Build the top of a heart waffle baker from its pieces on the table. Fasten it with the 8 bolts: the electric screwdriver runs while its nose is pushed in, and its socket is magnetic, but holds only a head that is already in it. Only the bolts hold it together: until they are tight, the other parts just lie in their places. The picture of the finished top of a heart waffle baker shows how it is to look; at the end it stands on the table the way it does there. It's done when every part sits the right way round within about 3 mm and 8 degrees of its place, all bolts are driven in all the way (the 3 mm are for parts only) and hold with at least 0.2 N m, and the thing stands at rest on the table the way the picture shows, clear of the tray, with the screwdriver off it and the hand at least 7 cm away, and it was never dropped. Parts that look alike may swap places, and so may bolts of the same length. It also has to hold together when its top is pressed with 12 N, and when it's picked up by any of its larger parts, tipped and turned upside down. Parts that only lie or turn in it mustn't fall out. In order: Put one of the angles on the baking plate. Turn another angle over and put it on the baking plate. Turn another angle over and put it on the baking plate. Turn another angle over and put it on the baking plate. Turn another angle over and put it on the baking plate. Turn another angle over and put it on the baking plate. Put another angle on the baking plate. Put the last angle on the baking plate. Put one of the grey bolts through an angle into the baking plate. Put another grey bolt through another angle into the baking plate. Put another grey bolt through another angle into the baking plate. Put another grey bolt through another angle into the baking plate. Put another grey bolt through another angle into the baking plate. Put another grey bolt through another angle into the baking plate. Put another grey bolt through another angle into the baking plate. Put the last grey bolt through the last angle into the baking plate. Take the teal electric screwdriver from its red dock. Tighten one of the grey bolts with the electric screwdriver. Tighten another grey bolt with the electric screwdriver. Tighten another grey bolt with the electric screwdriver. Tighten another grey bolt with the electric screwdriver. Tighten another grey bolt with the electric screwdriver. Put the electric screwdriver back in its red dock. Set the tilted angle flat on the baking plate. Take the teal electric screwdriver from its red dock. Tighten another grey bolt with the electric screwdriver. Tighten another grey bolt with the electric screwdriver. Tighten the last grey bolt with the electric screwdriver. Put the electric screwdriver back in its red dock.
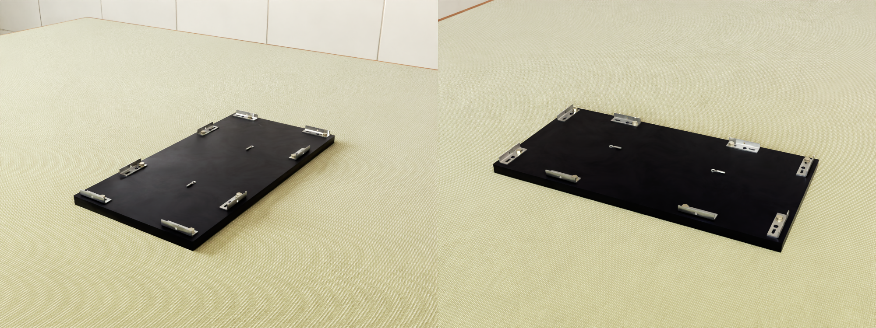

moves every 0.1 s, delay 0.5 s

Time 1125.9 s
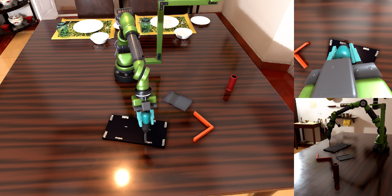C544 R498674393508593465403499476040e474596484

hold
hold
hold
hold
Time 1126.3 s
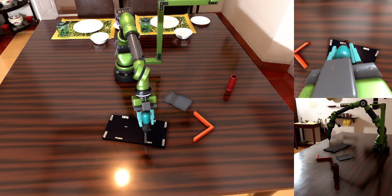C544 R498675393508594466403499476040e474596484

hold
R500500500
R500502500
R500504500
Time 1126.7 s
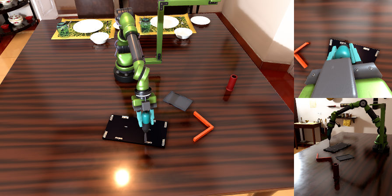C544 R498675393508594466403500476040e474596484

R500506500
hold
hold
hold
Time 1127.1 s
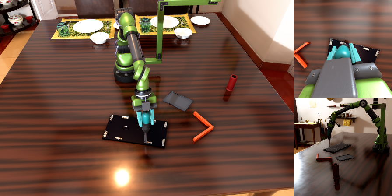C544 R498675393508594465403500476040e474596484

R500504500
hold
hold
hold
